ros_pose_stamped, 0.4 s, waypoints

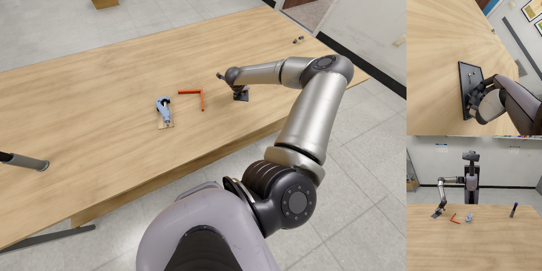R 494 -400 0, -1 5 -100, 19 -98 -5, 0, tips 15 34 89, 16 45 90, 5 36 54, -8 34 49. Base. Head -24 64. Camera 106 -27 561, 40 -18 -90, -41 -91 0
pose: {position: {x: 0.4938, y: -0.3998, z: -0.0002}, orientation: {x: -0.995, y: -0.095, z: 0.002, w: 0.024}}
gripper: {position: 0.0000}
thumb: {thumb_x: 0.0149, thumb_y: 0.0339, thumb_z: 0.0890}
index: {index_x: 0.0165, index_y: 0.0449, index_z: 0.0903}
middle: {middle_x: 0.0054, middle_y: 0.0364, middle_z: 0.0541}
ring: {ring_x: -0.0082, ring_y: 0.0343, ring_z: 0.0486}
base: {forward: 0.0000, left: 0.0000, turn_left: 0.000}
head: {pan: -0.417, tilt: 1.117}

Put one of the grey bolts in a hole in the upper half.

pose: {position: {x: 0.4944, y: -0.3995, z: -0.0019}, orientation: {x: -0.995, y: -0.095, z: 0.004, w: 0.025}}
gripper: {position: 0.0001}
thumb: {thumb_x: 0.0159, thumb_y: 0.0380, thumb_z: 0.0870}
index: {index_x: 0.0173, index_y: 0.0400, index_z: 0.0883}
middle: {middle_x: 0.0054, middle_y: 0.0368, middle_z: 0.0535}
ring: {ring_x: -0.0082, ring_y: 0.0353, ring_z: 0.0474}
head: {pan: -0.416, tilt: 1.117}
